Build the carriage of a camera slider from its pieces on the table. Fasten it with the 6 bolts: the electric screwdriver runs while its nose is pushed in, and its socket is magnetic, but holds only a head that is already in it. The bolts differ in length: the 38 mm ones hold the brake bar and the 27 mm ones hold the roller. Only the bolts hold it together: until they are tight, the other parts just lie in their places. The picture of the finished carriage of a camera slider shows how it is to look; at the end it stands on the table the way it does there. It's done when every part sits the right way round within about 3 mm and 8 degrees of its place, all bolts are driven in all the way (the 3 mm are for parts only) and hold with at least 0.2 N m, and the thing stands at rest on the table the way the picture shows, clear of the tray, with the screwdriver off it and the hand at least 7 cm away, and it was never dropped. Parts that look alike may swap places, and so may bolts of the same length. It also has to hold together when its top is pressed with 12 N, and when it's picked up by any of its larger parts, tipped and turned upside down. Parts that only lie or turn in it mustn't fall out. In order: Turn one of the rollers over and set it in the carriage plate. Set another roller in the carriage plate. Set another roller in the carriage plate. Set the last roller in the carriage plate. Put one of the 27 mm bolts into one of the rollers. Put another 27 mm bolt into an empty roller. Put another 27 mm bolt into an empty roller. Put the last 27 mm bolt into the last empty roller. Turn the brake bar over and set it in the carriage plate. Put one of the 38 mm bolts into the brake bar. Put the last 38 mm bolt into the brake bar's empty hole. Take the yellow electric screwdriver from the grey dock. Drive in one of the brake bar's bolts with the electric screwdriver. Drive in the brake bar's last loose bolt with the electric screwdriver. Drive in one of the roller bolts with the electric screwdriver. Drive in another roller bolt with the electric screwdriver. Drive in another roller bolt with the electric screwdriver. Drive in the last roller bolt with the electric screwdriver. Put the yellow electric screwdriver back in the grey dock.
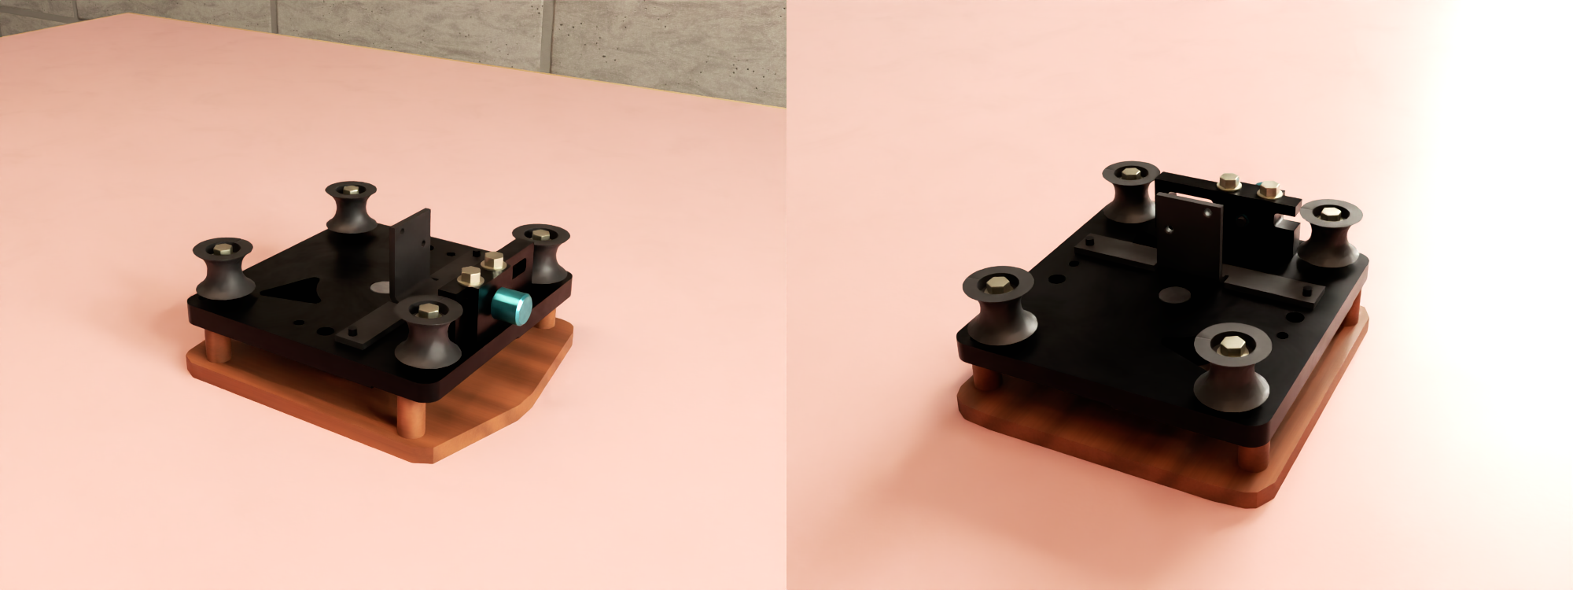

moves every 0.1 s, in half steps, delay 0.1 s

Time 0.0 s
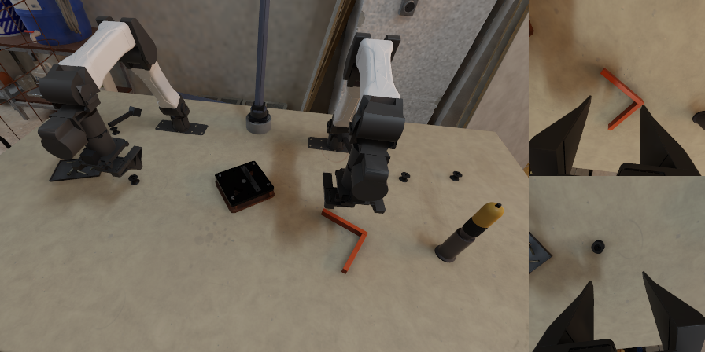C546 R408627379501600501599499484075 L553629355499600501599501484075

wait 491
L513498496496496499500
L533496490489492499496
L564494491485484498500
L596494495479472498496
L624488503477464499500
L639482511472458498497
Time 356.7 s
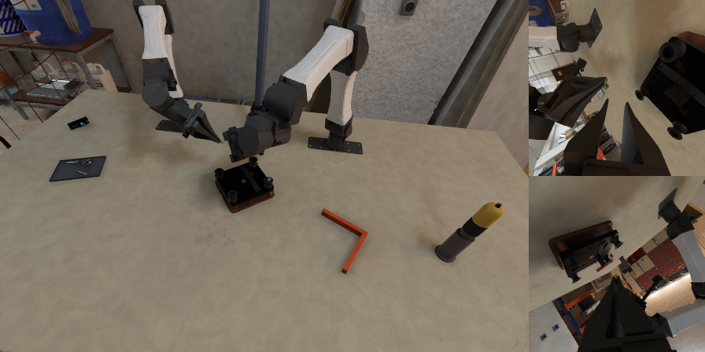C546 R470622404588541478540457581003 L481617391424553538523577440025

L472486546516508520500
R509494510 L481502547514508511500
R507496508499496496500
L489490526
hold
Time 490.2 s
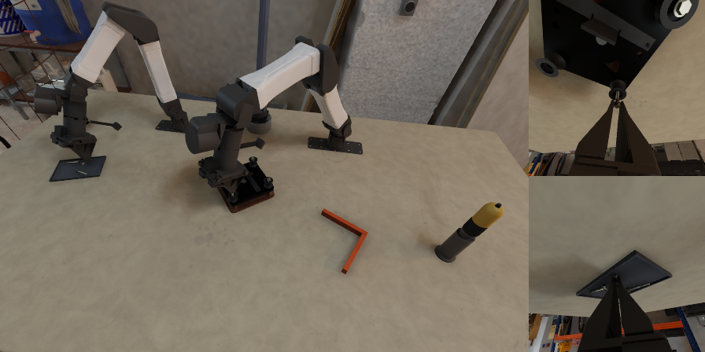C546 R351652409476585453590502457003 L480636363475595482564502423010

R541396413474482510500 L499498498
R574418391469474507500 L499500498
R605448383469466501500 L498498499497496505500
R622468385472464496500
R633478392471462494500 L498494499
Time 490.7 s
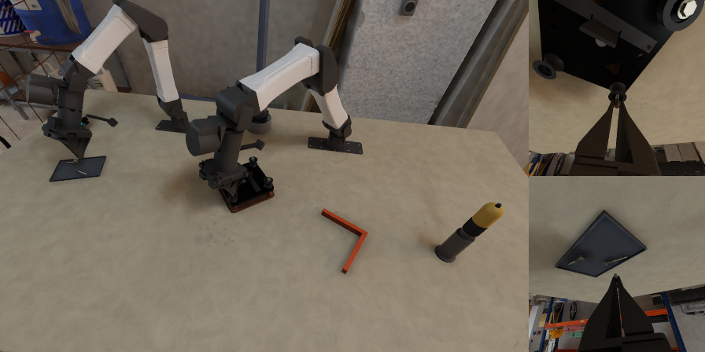C546 R357639398478579443594502466003 L480637364475595482564503424010

R639480399471462492500 L499492498497496505514
R645472405469462493500 L499492498497496505507
R649466410467462493500
R653466419466460491500 L507488502498500501500
R656466429466460489500 L512488507501502498500
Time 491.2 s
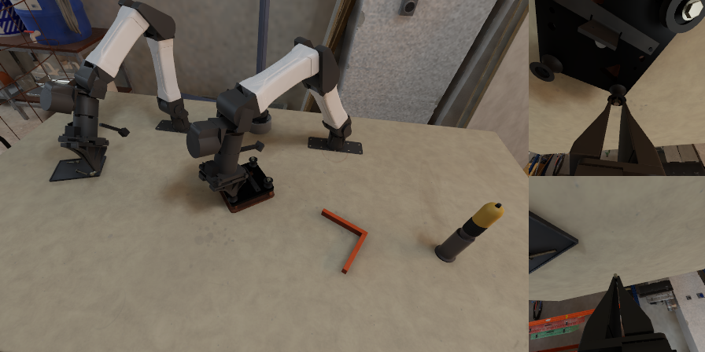C546 R380638382495572431599496488003 L480638364475595482565503424017

R660468440467460487500 L506484513503512495500
R663470452469458486500 L501474516505522496500
R666470463470458484500 L500442521506532505500
R667468474470456484500 L503412524506540515500
R667466486472456481500 L511418538513546521500
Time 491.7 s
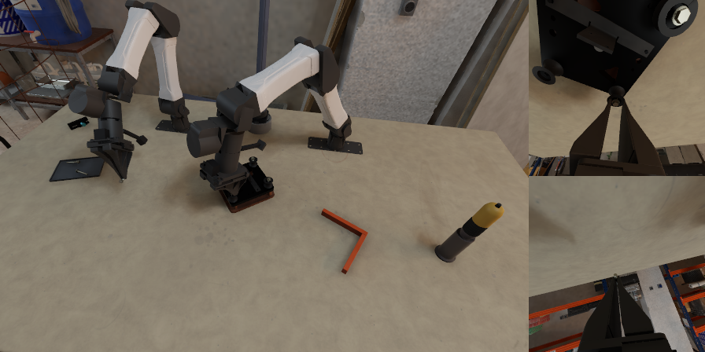C546 R406635373516562423599490513003 L481637365476596485562503421017

R667464501473456481500 L528430559519550522505
R667462513475454478500 L535436569522554525500
R668460525477454478500 L540444574522554527500
R668460538478452475500 L540456578525556528497
R667462549480452475500 L535464577524556531500
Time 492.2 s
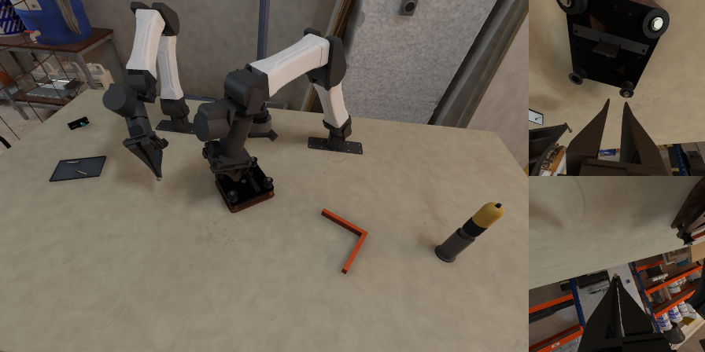C546 R433631373540551424591485538003 L483627371465594498542514410022

R662464561482452474500 L531464576523554535500
R656464571484452473500 L529460577520554540500
R649464581486450473500 L526454576517552543500
R643464589488450472500 L523450577516550547503
R636464600488448472500 L518448576515548550500
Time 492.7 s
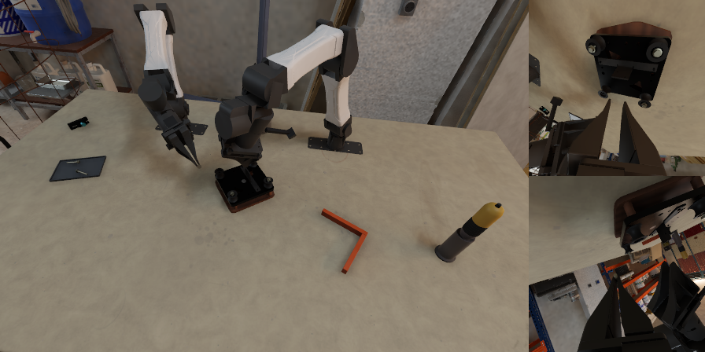C546 R459627383564540435576479562003 L489624381454587519515529405019

R628466610490448472500 L516448577513546550500
R616468616492448473500 L516448577511544553500
R604468619495450474500 L516448575510540555500
R586470614495454476500 L515446571507538558500
R570474604496460480500 L511444566505534559500
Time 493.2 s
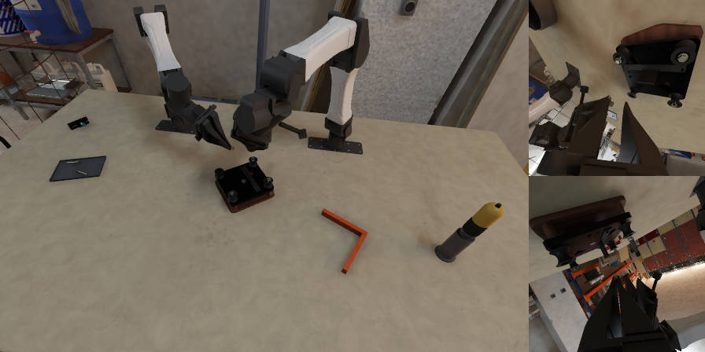C546 R480624400584529455553474581003 L492618392442573536487535407022

R553480587497468484500 L506448557501528560505
R538486566499476488500 L501452552498524557500
R524490545 L495468554500520548500
L489484553501516539500
L488498550502514527500
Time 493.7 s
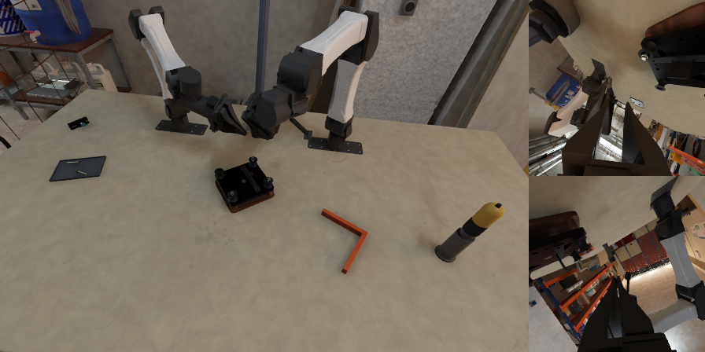C546 R489621413593523470536471589003 L494612401431556547465531412027

L488508545503510518500
L489506534501508512503
hold
L494494514500502508494
L494490508
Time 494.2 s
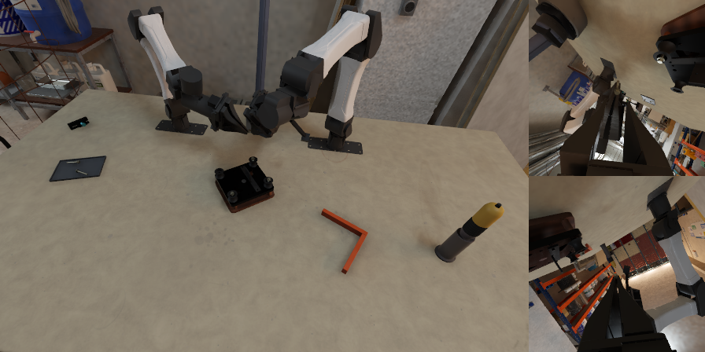C546 R490621414593522471534471589003 L494614407430549551458530414030

hold
hold
hold
hold
hold
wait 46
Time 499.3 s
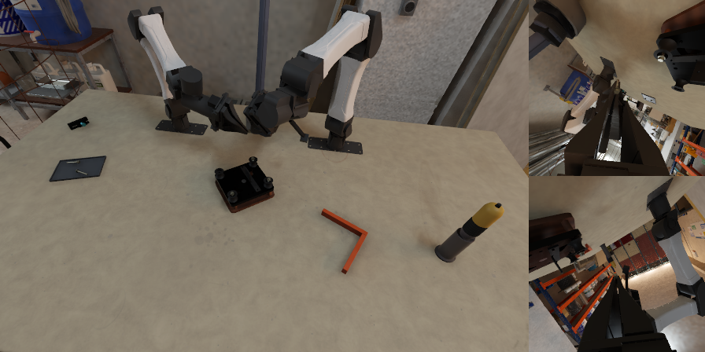C546 R490621414593522471534471589003 L493614407429548551458529414024

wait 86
L494496508
L486504508497498503500
L481514512
L478522519
L482524522496500501500
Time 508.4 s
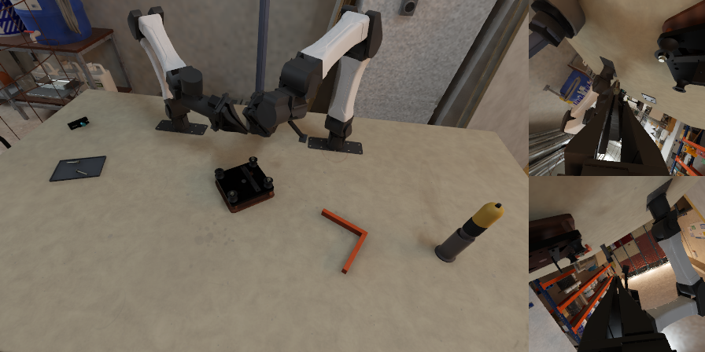C546 R490621414593522471534471589003 L492615408429548551458529414024

L485522521
L491518517496500499500
hold
L495506506
hold
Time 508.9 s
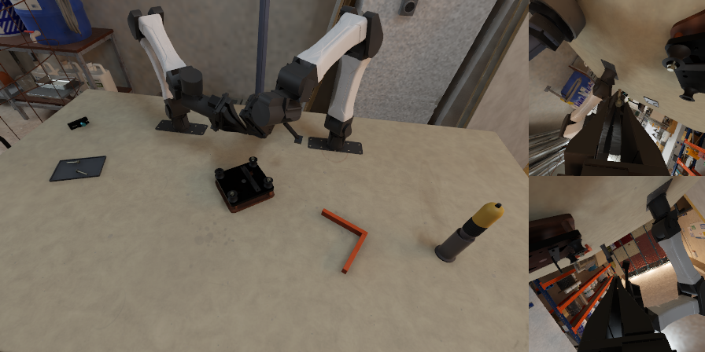C546 R490621414593522471534471589003 L490618412430548552457530415024

hold
hold
hold
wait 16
L503502503498500499476
hold
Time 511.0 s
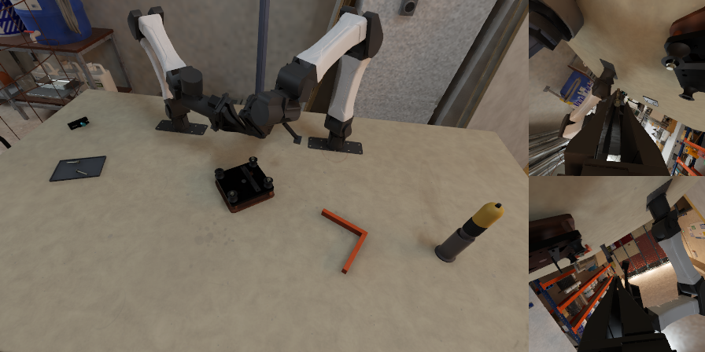C546 R490621414593522471534471589003 L489618412429548552457529414024

hold
hold
hold
hold
hold
hold
hold
hold
hold
hold
hold
hold
hold
hold
hold
hold
hold
hold
hold
hold
hold
hold
hold
hold
hold
hold
hold
hold
hold
hold
hold
L503500503
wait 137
R504494505499496496514
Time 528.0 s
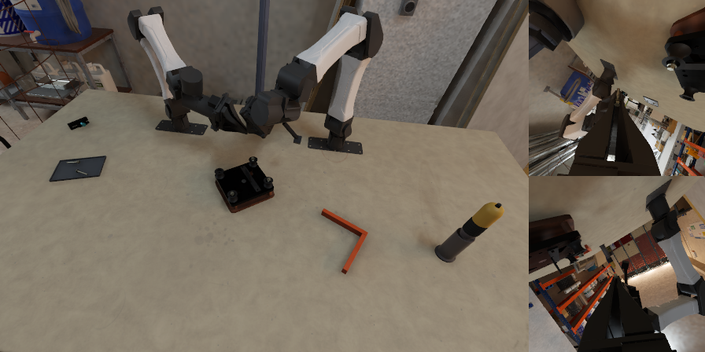C546 R490621414593522472534471589003 L489619412429548552457529414010

R504494505499496496508
hold
hold
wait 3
R487506514500496500500 L508498491498496492500
R466520527501496504500 L515496475501490483500
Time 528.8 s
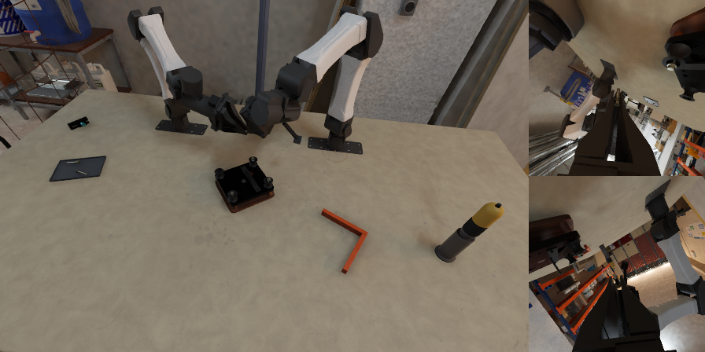C546 R490621415593522472534471590011 L489619412429548552457529415010

R439530520500502508500 L512498463500486471500
R411540501500514513504 L500500456498480459500
R397540462501528518500 L487508448496476451500
R397530420505540524500 L481520449496472443500
R398522395508544527500 L480526452495468439500
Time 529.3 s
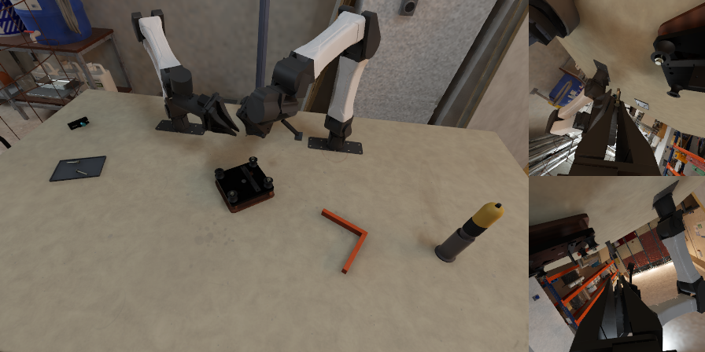C546 R480622412591523464541475588015 L489617406432557547466532412010

R399510384510548528500 L476528453492466438500
R394494375508548527500 L473528452488462439500
R386488375506550527500 L472526448484460440500
R373498387508550527500 L470528448483456442500
R363508403512550528500 L470528448480454446500
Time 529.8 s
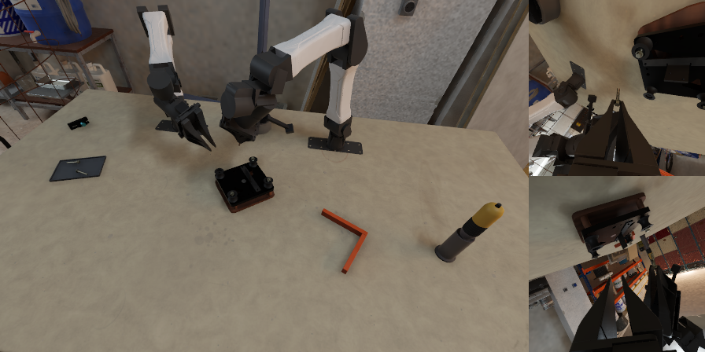C546 R463623393575535443565478572015 L482620399444576534488533406010

R354512414515548529500 L471528450478452448500
R346510422517548528505 L471528450477450450500
R342508430516546527500 L467526451474450455500
R336508440518544526500 L463524453474448460500
R334510453519544523500 L455522455471452467500
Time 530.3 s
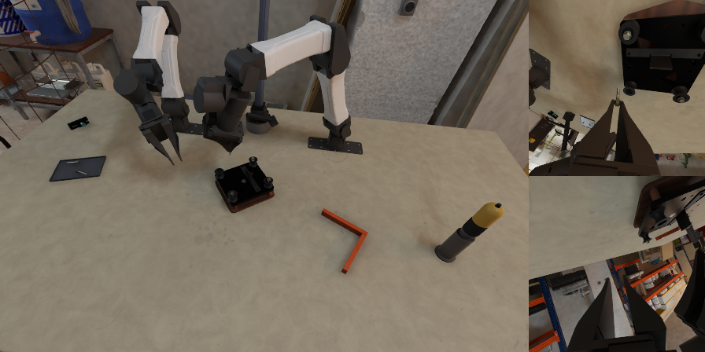C546 R440623378551546428585484550020 L475623392458590514515522404010

R333510466521542523500 L446520458470454476500
R331512479523542522500 L451532467473462481500
R330512490525540520500 L463552480478470483500
R329512498525540520503 L482550489486476487500
R326514510526538517500 L494534493489484493500
